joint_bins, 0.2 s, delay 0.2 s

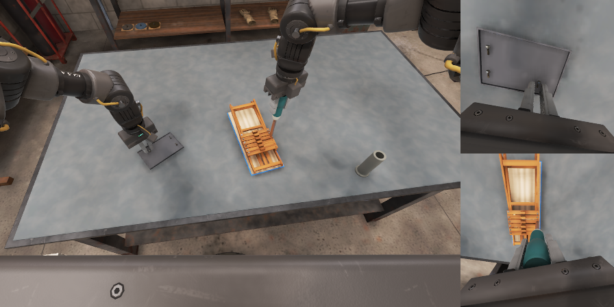R joints 103 12 -121 79 -64 17 -53, 601 -153 195, 1 1 -100, 50 -86 0, 35. L joints 89 25 -137 77 -43 9 -174, 566 310 15, 0 0 -100, -65 76 0, 12. Torso joints 770. Base. Head 0 58. Camera 119 0 691, 53 0 -85, 0 -100 0

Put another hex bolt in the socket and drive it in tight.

128 128 128 128 128 128 128 0 128 128 128 128 128 128 128 29 128 128 128 128 128 128
